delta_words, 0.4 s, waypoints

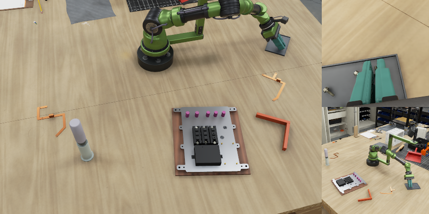R 586 1008 1142, 64 72 -29, -41 0 -91, 9. Camera 1033, 0 79 61, 100 0 0

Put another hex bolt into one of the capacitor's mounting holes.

R down 2 away 1 tipaway 0 open 15
